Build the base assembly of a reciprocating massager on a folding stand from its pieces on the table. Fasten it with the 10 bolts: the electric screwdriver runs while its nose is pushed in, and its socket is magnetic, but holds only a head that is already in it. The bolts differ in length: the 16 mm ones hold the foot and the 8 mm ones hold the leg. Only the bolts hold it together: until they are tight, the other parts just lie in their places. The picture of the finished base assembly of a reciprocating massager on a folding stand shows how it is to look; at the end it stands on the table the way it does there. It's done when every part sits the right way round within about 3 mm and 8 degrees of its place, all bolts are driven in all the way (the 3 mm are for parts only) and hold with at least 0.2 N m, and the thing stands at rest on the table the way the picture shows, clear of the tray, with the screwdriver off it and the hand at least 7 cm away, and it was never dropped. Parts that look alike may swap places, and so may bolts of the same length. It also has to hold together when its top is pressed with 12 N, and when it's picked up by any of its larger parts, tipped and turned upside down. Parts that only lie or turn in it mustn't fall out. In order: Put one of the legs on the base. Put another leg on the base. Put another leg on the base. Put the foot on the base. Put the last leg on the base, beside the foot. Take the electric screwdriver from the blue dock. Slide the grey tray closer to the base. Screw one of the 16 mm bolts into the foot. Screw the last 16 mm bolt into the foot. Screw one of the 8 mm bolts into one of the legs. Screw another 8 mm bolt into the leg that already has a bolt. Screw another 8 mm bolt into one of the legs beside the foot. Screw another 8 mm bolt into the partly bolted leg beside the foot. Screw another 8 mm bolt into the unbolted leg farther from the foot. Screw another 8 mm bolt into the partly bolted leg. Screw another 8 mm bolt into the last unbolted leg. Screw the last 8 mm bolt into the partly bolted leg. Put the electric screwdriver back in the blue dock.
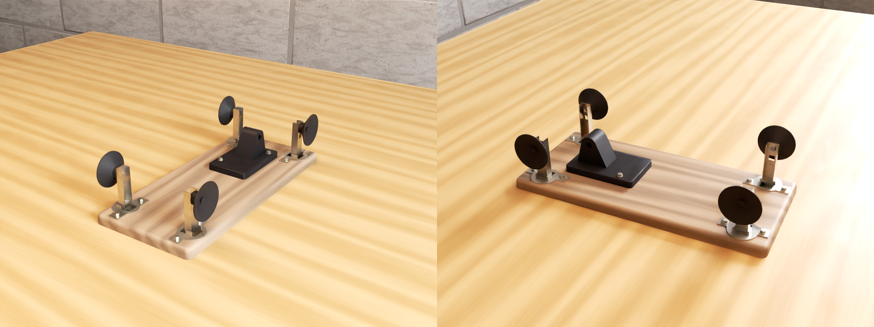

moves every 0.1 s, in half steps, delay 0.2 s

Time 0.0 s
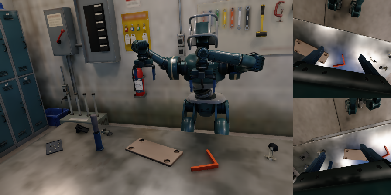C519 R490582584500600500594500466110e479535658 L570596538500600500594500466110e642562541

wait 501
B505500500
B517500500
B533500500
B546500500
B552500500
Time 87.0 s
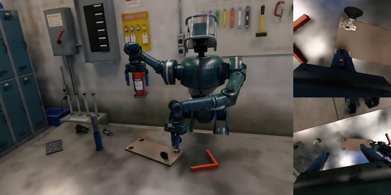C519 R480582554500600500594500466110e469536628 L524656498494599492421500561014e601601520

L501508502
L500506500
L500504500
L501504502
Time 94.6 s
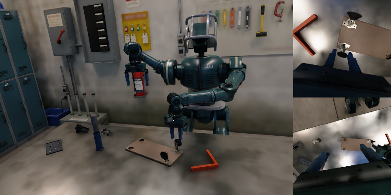C519 R480582554500600500594500466110e469536628 L527642497501600500419501558036e598593521

L590504463494460481500
L596512461493458480500
L598512460491458481500
L601512457490458482500e557490480
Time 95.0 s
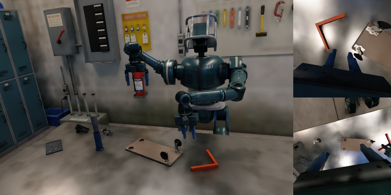C519 R480582554500600500594500466110e469536628 L545641490513599498407513535036e607592515

Re500500500 L602514456488458481500e555476481
L599514455486458481500
L596514455483458480500e546486489
L596510458481460482500
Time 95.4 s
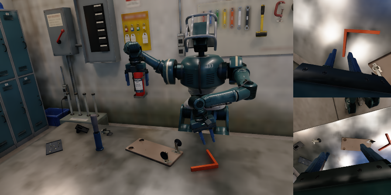C519 R480582555500600500594500466110e468535628 L568644480528596496404528502036e620590511

L599512464481462482500e547490493
L597514468480462483500
L594512465477462483500
L596512464477462483500
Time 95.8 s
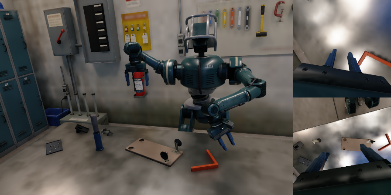C519 R480582554500600500594500466110e469536628 L589646472543590494413539469036e631588509

L597512462476462484500
L599514461474464483500
L598514460471466483500
L596512458470468484500
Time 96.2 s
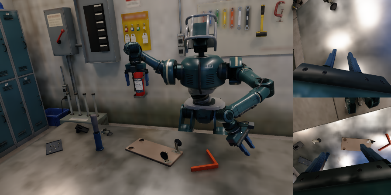C519 R480582554500600500594500466110e469536628 L611649464556583492432540438036e641588508

L596512458470468484500
L595510459469468482500
L595510459467470484500
L598508460466472485500
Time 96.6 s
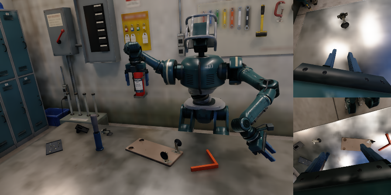C519 R480582554500600500594500466110e469536628 L635652454570571490459528413036e648591509

L600508460466472485500
L592506462467476487500
L580508470471482488500
L561510481481488493500
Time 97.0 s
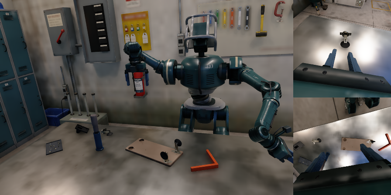C519 R480582554500600500594500466110e469536628 L654654446578561489479510403036e650593510

L537510491492494497500
L517506495496498498500
L504502499
hold
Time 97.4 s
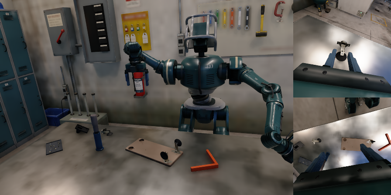C519 R480582554500600500594500466110e469536628 L666656443582556489487499401036e651597510

hold
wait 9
L502504499
L505508496502500499500
L513512494
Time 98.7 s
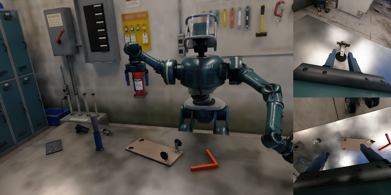C519 R480582554500600500594500466110e469536628 L666656443582556488487499401036e652597511

L522518494502500499500
L530522495
L532522494
L529518493
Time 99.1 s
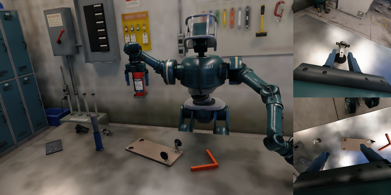C519 R479582554500600500594500466110e469536628 L669659442582556489487500401036e650599511

L520516496
L513510497
L506506498
L503504500
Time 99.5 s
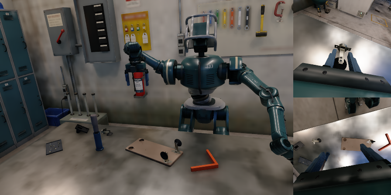C519 R480582554500600500594500466110e469536628 L675663440583555489487500401036e650602511

hold
hold
L502500499500500500464
hold
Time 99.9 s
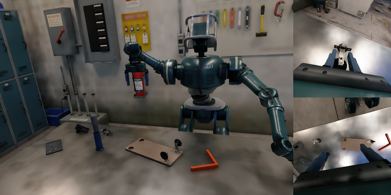C519 R480582554500600500594500466110e469536628 L676664440582555489487500401036e649603512

hold
hold
hold
hold
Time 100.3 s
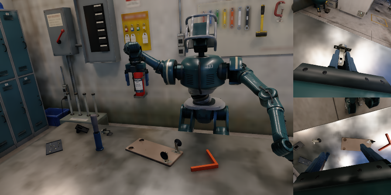C519 R480582554500600500594500466110e469536628 L676664440583555489487500401015e649603512

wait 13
L500496500
L500490500
L497482503503502500500
L489470509508504501500
